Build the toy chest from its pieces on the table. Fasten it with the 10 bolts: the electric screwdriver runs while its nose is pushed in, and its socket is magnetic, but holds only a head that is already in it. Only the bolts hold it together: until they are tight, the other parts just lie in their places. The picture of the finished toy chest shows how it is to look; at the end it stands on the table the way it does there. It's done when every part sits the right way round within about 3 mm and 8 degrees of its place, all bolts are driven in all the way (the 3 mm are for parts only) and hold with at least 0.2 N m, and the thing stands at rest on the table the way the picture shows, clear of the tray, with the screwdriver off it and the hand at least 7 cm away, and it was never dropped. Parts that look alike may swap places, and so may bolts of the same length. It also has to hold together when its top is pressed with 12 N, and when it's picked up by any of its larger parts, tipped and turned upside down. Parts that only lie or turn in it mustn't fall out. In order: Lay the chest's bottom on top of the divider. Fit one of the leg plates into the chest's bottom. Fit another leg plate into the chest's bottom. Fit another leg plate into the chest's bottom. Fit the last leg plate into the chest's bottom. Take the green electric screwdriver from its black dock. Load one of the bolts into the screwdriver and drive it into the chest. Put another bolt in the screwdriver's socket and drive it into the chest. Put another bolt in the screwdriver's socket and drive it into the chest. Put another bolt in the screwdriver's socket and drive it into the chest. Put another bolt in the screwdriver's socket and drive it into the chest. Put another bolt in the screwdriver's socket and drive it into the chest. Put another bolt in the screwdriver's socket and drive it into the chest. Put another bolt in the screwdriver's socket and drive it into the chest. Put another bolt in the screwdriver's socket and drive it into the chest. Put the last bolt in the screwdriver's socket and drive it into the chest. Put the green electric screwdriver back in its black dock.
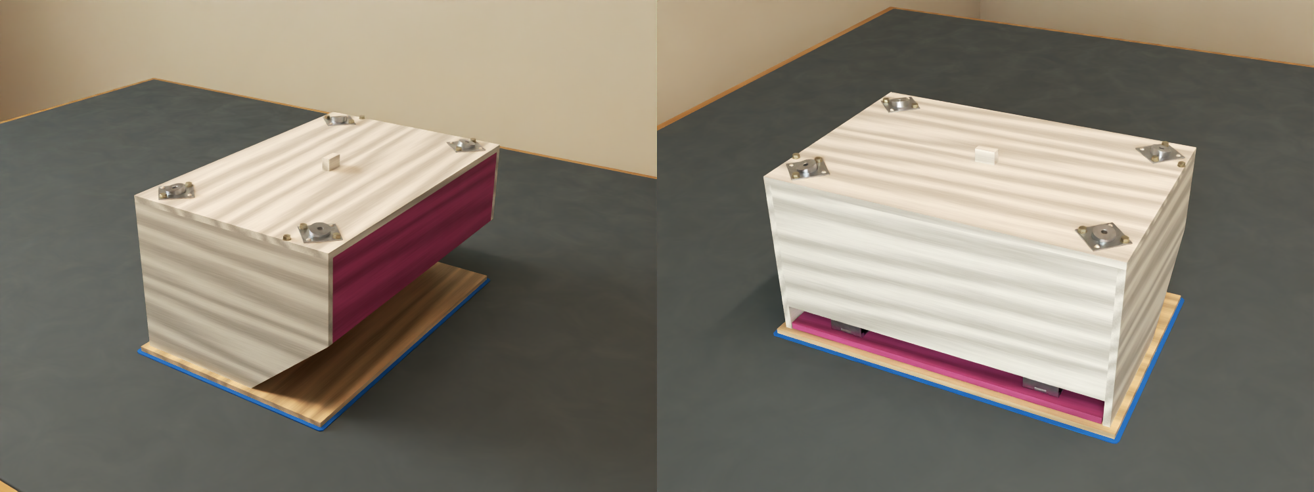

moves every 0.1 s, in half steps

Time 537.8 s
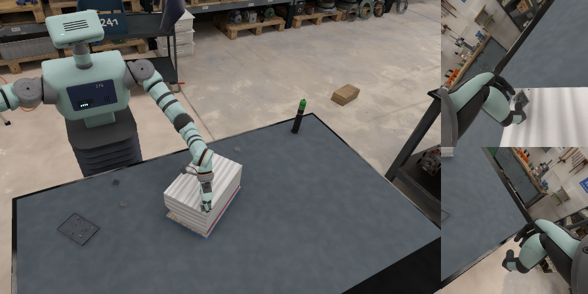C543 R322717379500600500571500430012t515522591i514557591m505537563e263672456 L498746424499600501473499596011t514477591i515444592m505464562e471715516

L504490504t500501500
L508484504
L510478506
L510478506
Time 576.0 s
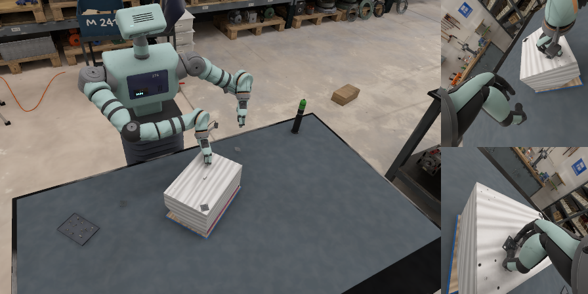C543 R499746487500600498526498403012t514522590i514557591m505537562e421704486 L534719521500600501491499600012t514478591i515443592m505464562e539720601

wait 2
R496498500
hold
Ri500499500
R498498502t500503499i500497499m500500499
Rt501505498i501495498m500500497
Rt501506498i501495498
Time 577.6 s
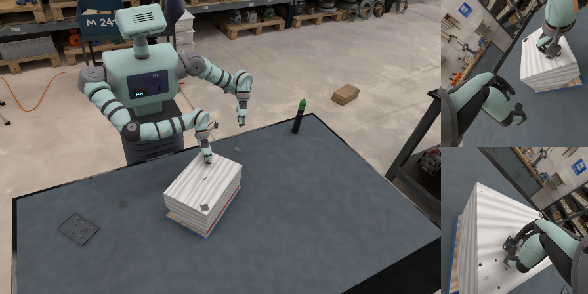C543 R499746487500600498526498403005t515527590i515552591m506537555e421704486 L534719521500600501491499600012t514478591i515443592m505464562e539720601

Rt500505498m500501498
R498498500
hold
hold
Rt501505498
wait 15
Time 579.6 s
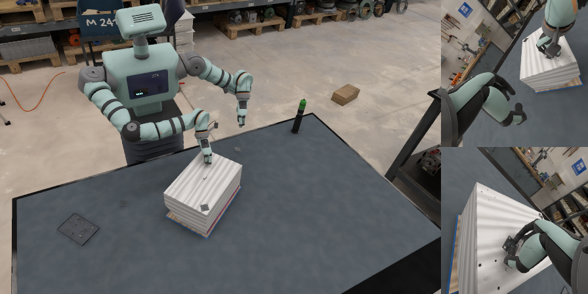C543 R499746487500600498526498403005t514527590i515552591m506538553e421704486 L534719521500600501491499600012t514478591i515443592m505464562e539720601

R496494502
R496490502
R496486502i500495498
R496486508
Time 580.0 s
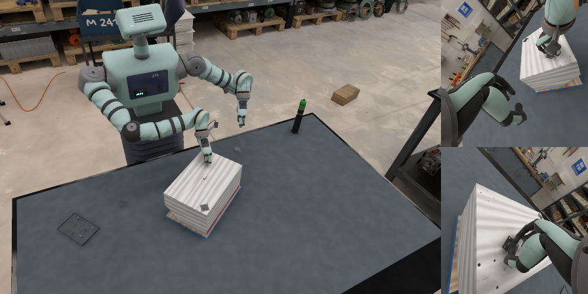C543 R499745487500600499526499403005t515527590i515552591m506538553e421704485 L534720521499600501491498600012t514478591i515443592m505464562e539720601

R494488516
R491490524
R489492528
R489494530e506496506
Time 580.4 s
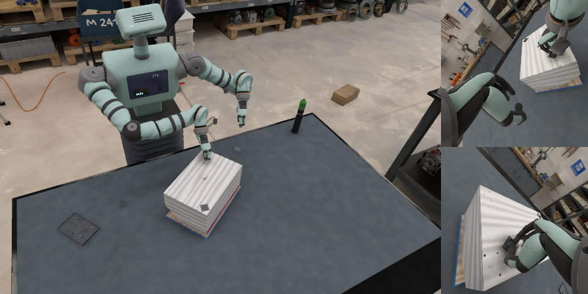C543 R497743491500600498526498403005t515527590i515552591m506538553e421704486 L534719521500600501491499600012t514478591i515443592m505464562e539720601

R491496532500502500500e510482502
R491498530
R491500524e508492502
R492500518
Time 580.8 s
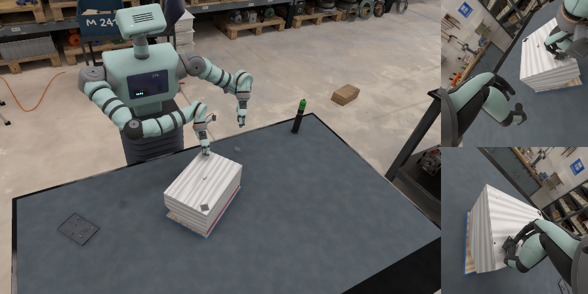C543 R496743498500600498525498403005t515527590i515552591m506538553e423701486 L534720521499600501491498600012t514478591i515443592m505464562e540720601

R494500510e506490502
R496500506e504484500
R496502502
R498502500e504492498
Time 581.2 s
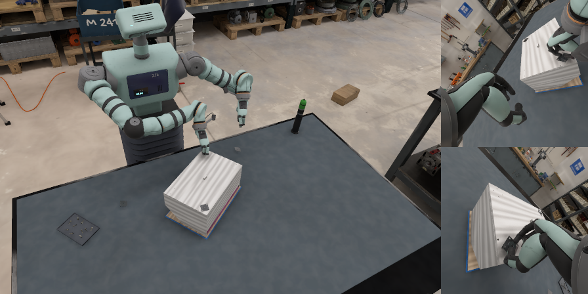C543 R495744499500600498525498403005t515527590i515552591m506538553e423699486 L534719521500600501491499600012t514478591i515443592m505464562e539720601

R498502500
R498500500500498500500
R496498502500496500500
R494498504500496500500
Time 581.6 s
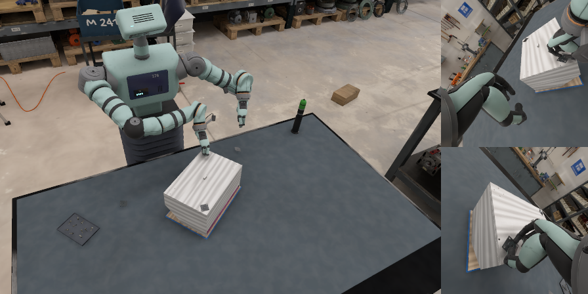C543 R496745499500600498526498403005t515527590i515552591m506538553e423699486 L534720521500600501491498600012t514478591i515443592m505464562e540720601

R494498502
hold
R496498498500504500500
R498498498500506500500
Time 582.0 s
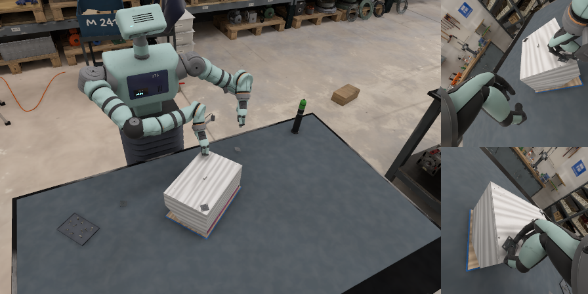C543 R495745499500600498526499403005t515527590i515552591m506538553e423699485 L534719521500600501491499600012t514478591i515443592m505464562e540720601

R500500498500506500500
R500500500500506500500
R500498502500504500500e508488504
R500498502500502500500
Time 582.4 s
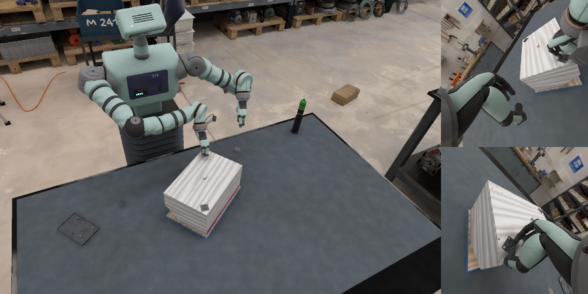C543 R496745499500600498522499403005t515527590i515551591m506538553e424697486 L534719521500600501491499600012t514478591i515443592m505464562e540720601

R498498502e506484500
R496498504
R494498504500496498500t501506498
R494498502500494500500t501505498
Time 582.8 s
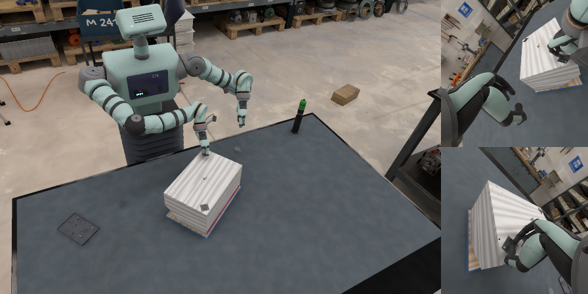C543 R495745499500600498523498403001t515530589i515550590m506538553e424695486 L534720521499600501491499600012t514478591i515443592m505464562e540720601

R496498500500494500500
hold
Rt500499501i500498500
R498498502i500499500m500500501
Rt500498502i500500501m500499502
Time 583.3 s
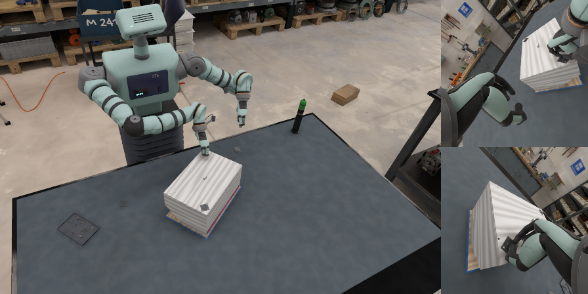C543 R495745498500600498526498403000t515532588i515549590m506538553e424696485 L534719521500600501491499600012t514478591i515443592m505464562e540720601

R498496504500502500500t500497502m500499503
Rt499495502i499503501m500499504
R498496502t499492503i499505501m500499506
R498494500t499492501i499505500m500500506
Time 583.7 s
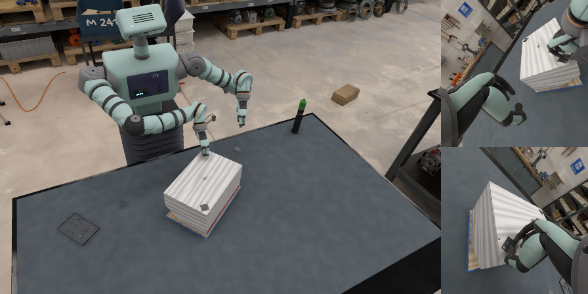C543 R496745499500600498525498403005t515527591i515553592m506536559e424695485 L534720521499600501491499600012t514478591i515443592m505464562e540720601

R496490500t500494501m500500505
R496486500t500496500i500502500
R496488500t500499500
Ri500501500
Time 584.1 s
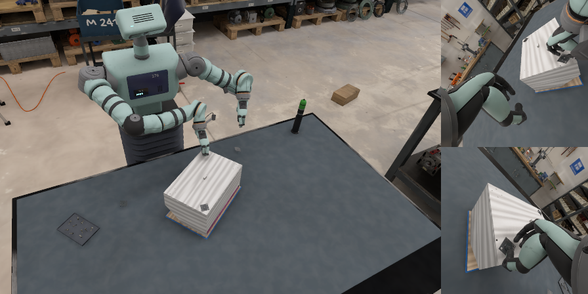C543 R495743499500600498525498403011t514523591i514556592m506536562e424694485 L534719521500600501491499600012t514478591i515443592m505464562e540720601

hold
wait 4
R496492502
R492488500t500499500
R488482498
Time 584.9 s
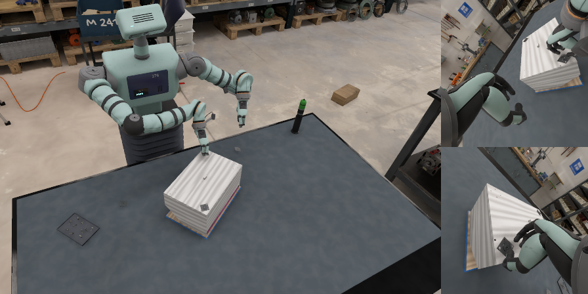C543 R495742499500600498525498403011t514523591i514556592m506536562e424694484 L534719521499600501491499600012t514478591i515443592m505464562e540720601

R484478498
R486480498
R490484498
hold
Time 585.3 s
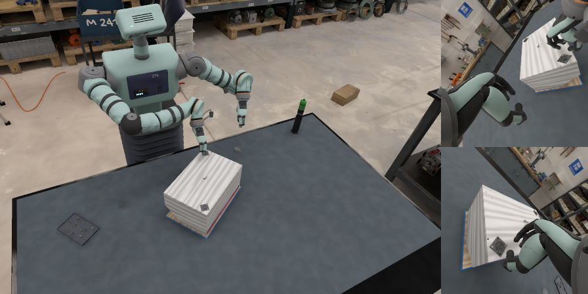C543 R493739498500600498525498403011t514522591i514556592m506536562e422691482 L534719521500600501491499600012t514478591i515443592m505464562e540720601

hold
R496496502
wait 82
Rt500499502i499503503
Rt500492509i498511510
Rt501480513i498523513
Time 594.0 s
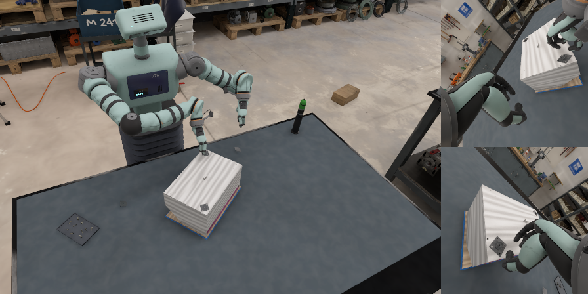C543 R492739498500600498525498403013t514521592i514558593m506536562e422691482 L534719521500600501491499600012t514478591i515443592m505464562e540720601

Rt500474511i499527509
Rt500477505i500521502
Rt498486500
Rt499493499i501503499
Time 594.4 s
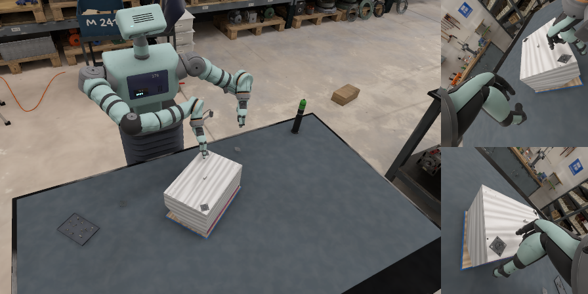C543 R492739498500600498525498403054t514495604i512587604m506536562e422691482 L534719521500600501491499600012t514478591i515443592m505464562e540720601

Rt499496499
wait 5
Rt500501500i500502499
R496496500
R494492500500498500500t500502500i500499500
R488490496500494500500t500502501
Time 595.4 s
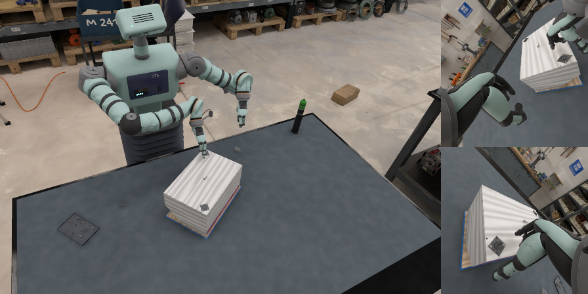C543 R492738498500600498526498403056t513491603i513584606m506536562e422691482 L534719521499600501491499600012t514478591i515443592m505464562e540720601

R480488490500492500500t500505501i500498500
R466486483500488500500t500507501i500499500
R451486475500482500500t500513502i500494501m500500498
R437488465502478500500t500520502i500486502m500500497
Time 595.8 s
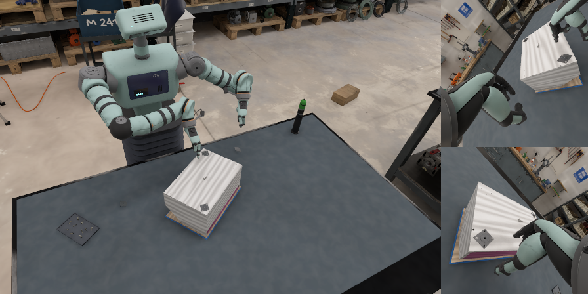C543 R484736493501600498537498407043t513501605i513575607m506536562e414690475 L534720521499600501491499600012t514478591i515443592m505464562e540720601

R425492456500474500500t500520501i500484501
R415496452500468500500t501522499i501482499m500500497
R409496450500466502500t501513499i501489499m500500497
R405498450500466502500t499498498i499504497m500500503
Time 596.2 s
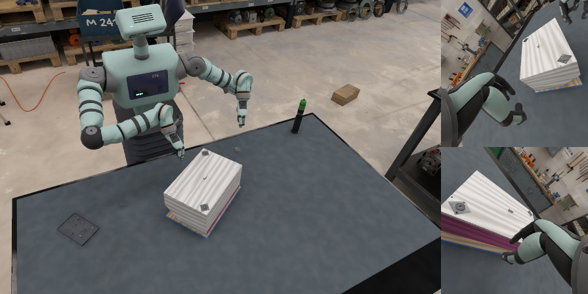C543 R465735483501600499558498419011t514523605i514557607m506536558e390694464 L534719521499600501491499600012t514478591i515443592m505464562e540721601

R405500452500466502500t499501499i499498498
R405500450500466500500t499495499i499503498
R405500446500466500500t500499500
R407498448500466502500t500493500i500507500
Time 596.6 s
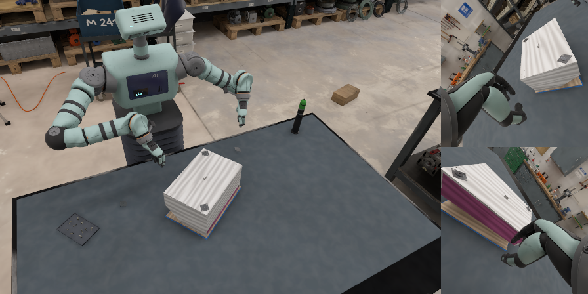C543 R445736471501600499577499437017t513519605i513560605m506536562e358695463 L534719521499600501491499600012t514478591i515443592m505464562e539721602

R409496450500466502500t500498500i500503500
R409498450500468500500t500493500i500507500
R409500452500468500500t500498500i500501500
R415508456500466500500t500494500i500505500
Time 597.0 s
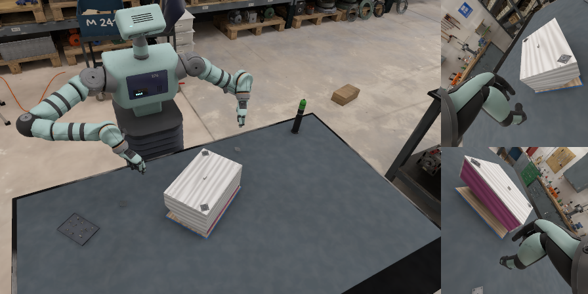C543 R425736461501600499591499458025t513513605i513566605m506536562e331687471 L534719521499600501491499600012t514478591i515443592m505464562e539721601

R423520460500466500500t500498500i500501500
R437540465500466500500t500498500i500502500
R451556473500466500500
R466574481500466502500
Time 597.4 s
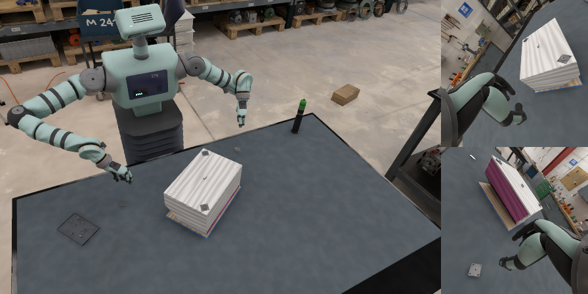C543 R412747454501600500598499483028t513511605i513567605m506536562e321684478 L534719521500600501491499600012t514478591i515443592m505464562e540721601

R474588489500466502500
R478592492498466500500
R480588494498468500500
R482576494498474500500
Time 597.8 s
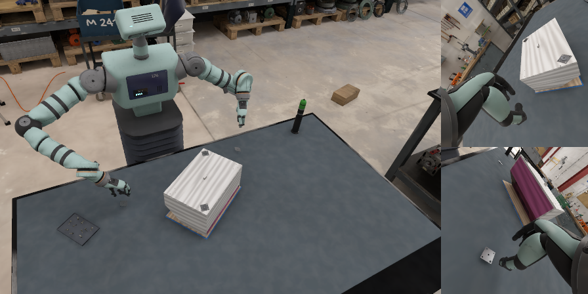C543 R407767452501600500600499507028t513511605i513567605m506536562e323696479 L534719521500600501491498600012t514478591i515443592m505464562e540721601

R486560496498478500500
R492542498498484502500
R496524500500490502500
R496510502500496500500
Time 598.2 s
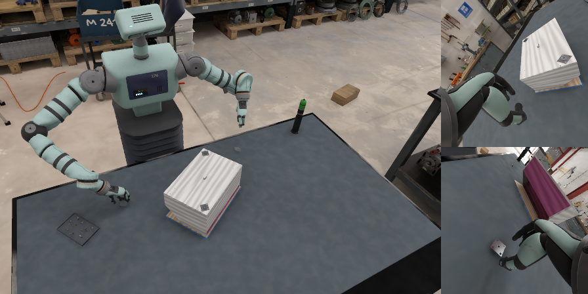C543 R406776451500600501598500518028t513511605i513567605m506536562e326703479 L534719521500600501491498600012t514478591i515443592m505464562e540721601

hold
hold
hold
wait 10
R500500504
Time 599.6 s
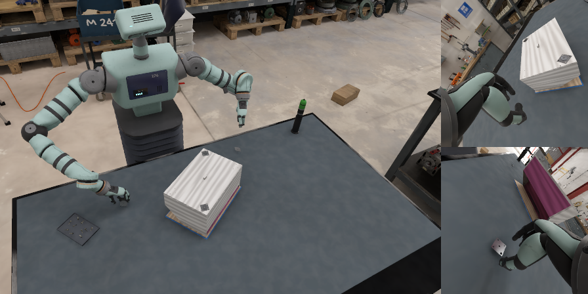C543 R406776452501600500598499517028t513511605i513567605m506536562e326704479 L534719521500600501491498600012t514478591i515443592m505464562e540721601

R502506506
R502512510500498500500
R502518514
R500522512498498500500
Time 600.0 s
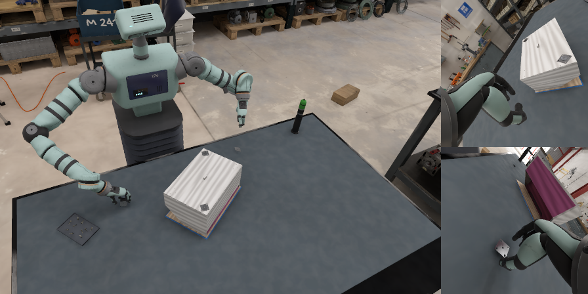C543 R406779453501600500598499518028t513511605i513567605m506536562e326706480 L534719521500600501491498600012t514478591i515443592m505464562e540721601

R500518508
R500514506
R498510504
R498504502
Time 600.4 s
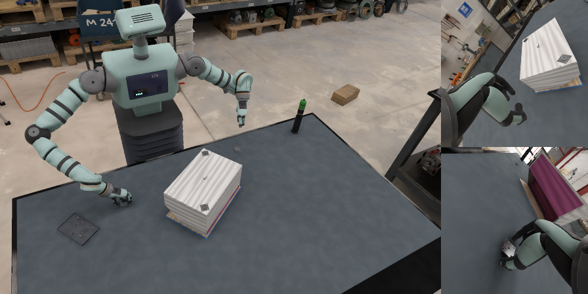C543 R406782454501600500598499519028t513511605i513567605m506536562e327708480 L534719521500600501491499600012t514478591i515443592m505464562e540721601

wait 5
Rt500501500i500499500
Rt500504500i500497500
Rt501509499i501492499m500500498
Rt501514498i501487498m500500497
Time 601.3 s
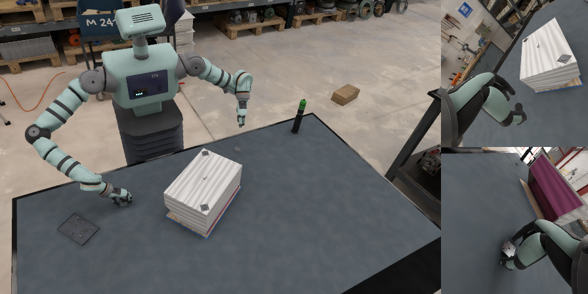C543 R406782454501600500598499519026t513513605i513566605m506536562e327708480 L534719521500600501491499600012t514478591i515443592m505464562e540721601

Rt501515498i501486498
R500500502t501513497i501489498m500500497
Rt500510498i500493499m500500497
Rt499498501i499503501
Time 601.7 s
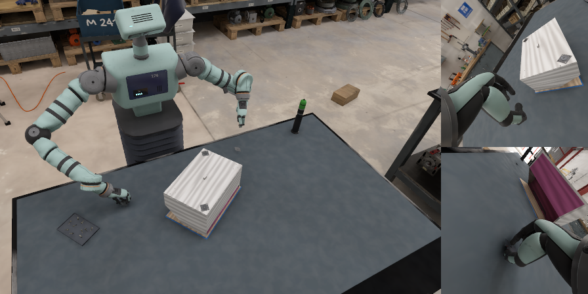C543 R406783454500600500598500519006t514526602i514553603m506536558e327708480 L534719521500600502491498600012t514478591i515443592m505464562e540721601

R498498502m500500497
Rt500500501i500501501
Rt500503500i500497500m500501499
R500500502t501505499i501495499
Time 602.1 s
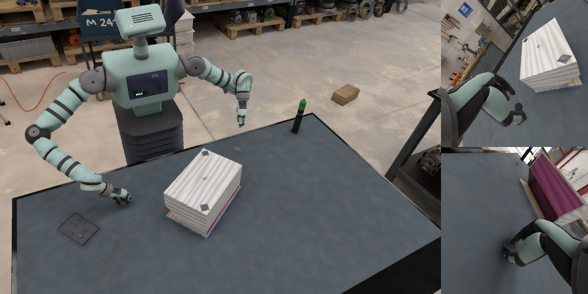C543 R406783455501600500598500519008t513525604i513555604m506537555e327708480 L534719521500600501491499600012t514478591i515443592m505464562e540721601

R502500502500500502500t501507499i501493499
R506498502500500506500
R506498502498500508500t500503500i500497500
R506498502498500508500t500502500i500498500
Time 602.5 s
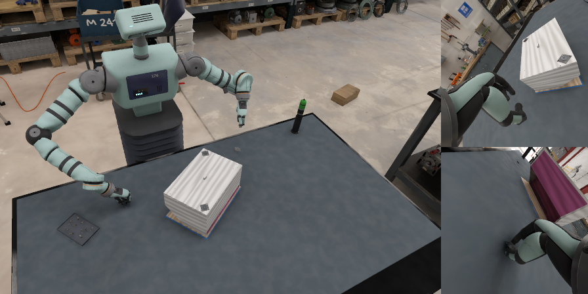C543 R408783455497600499598503519000t514531603i514549603m506537556e329708479 L534719521500600501491498600012t514478591i515443592m505464562e540721601

R506498502498500508500t500503499i500497499
R506498504498500508500t500505498i500496499
R508498504498500508500t500505498i500496499m500500499
R506496502498500510500t500505499i501496499
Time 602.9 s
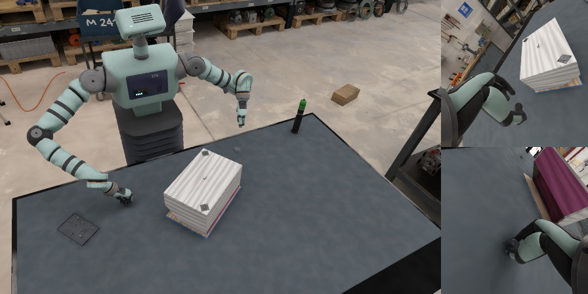C543 R409783455491600498598510519000t514533602i514546603m506537555e331707477 L534719521500600501491498600012t514478591i515443592m505464562e540721601

R504496502498500508500t500506499i501495499m500500498
R504496504t500507498
Ri501493498
Rt501507497
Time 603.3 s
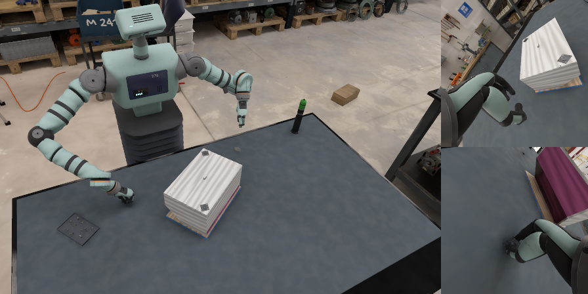C543 R410783455487599497597513519000t513534602i514546604m506537554e332706476 L534719521500600501491498600012t514478591i515443592m505464562e540721601

Rt501507498i501492497
Rm500501499
hold
Rt501508497i501492497
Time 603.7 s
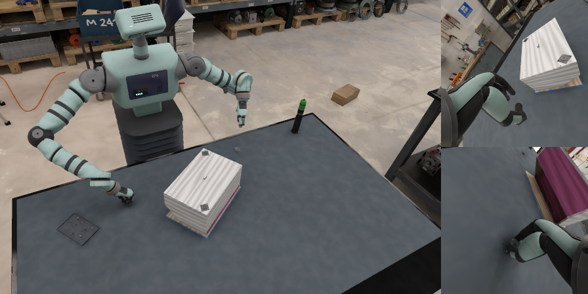C543 R410783455487599497597513519000t513534603i514545604m506538553e332706476 L534719521500600501491498600012t514478591i515443592m505464562e540721601

hold
hold
hold
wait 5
R500496502
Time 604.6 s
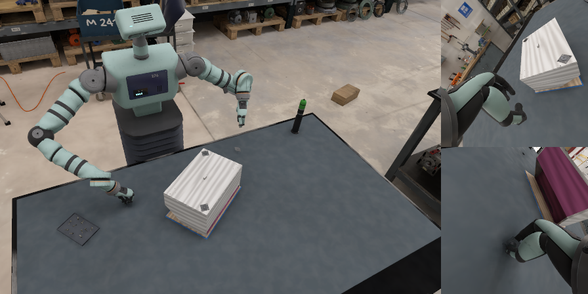C543 R410783455487599497597513519000t513534603i514546604m506538553e332706476 L534719521500600501491498600012t514478591i515443592m505464562e540721601

R500494502
R500488502
R502480500
R508468500
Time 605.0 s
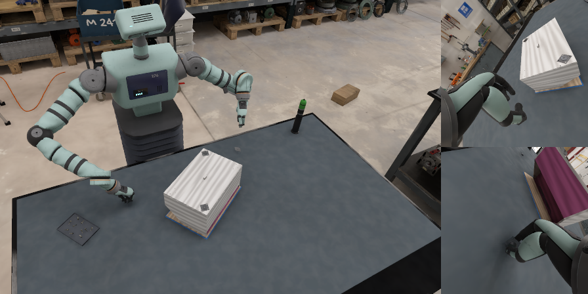C543 R411780455487599497597513519000t513534603i514546604m506538553e332705475 L534719521500600501491498600012t514478591i515443592m505464562e540721601

R518458500500498502500i501491497
R530448497
R540440497
R550432493i502490496
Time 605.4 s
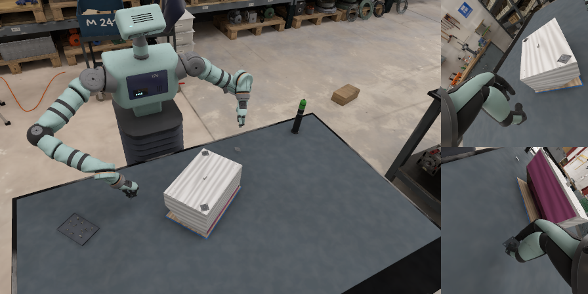C543 R418768454486599497597514519000t513534603i514545604m506538553e335701472 L534719521500600502491498600012t514478591i515443592m505464562e540721601

R558426491500498498500t502509497
R562424491
R566426493500498500500
R564426493t501509497
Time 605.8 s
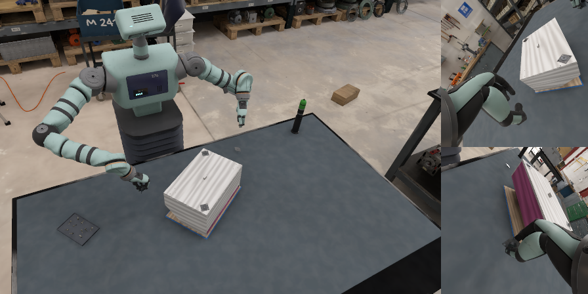C543 R430754452487599497597514521000t514534603i514545604m506538553e345695466 L534719521500600502491498600012t514478591i515443592m505464562e540720601

R560424495500498500500
R562426493
R568432489500498498500
R574444488
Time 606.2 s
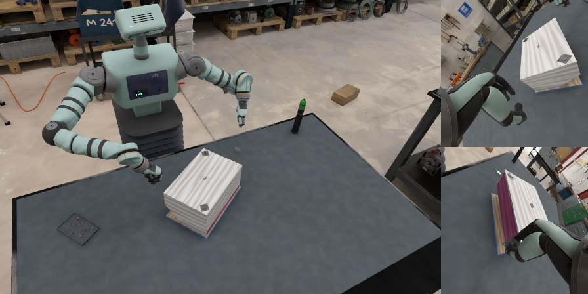C543 R447737449487599497597513522000t514534603i514545604m506538553e358689462 L534719521500600501491498600012t514478591i515443592m505464562e540720601

R578458488
R578476488498498500500
R576492488
R566504491
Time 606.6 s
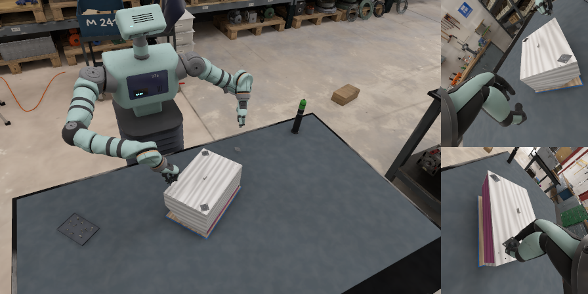C543 R463733446486599497596514523000t514534603i514545604m506538553e376687461 L534719521500600502491498600012t514478591i515443592m505464562e540720602

R552510493
R536508495498498498500
R520508498
R506506498
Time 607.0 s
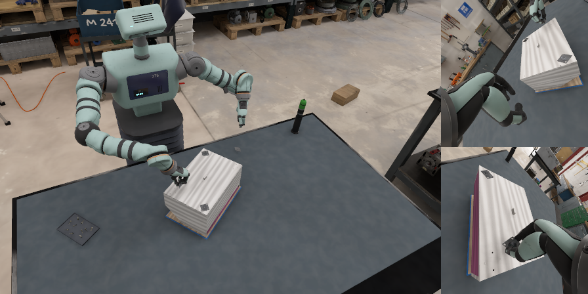C543 R472736445487599496596514524000t514534603i514545604m506538553e387688462 L534719521500600501491498600012t514478591i515443592m505464562e540720602

R500502500
hold
hold
hold
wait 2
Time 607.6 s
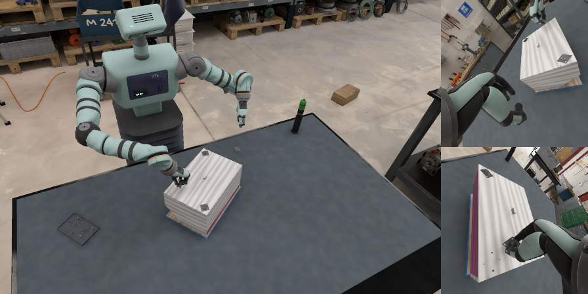C543 R472736445487599496596514524000t514534603i514545604m506538553e387688462 L534719521499600501491499600012t514478591i515443592m505464562e540721602

R496504500
R496512500t502509497
R496518502
R498520502
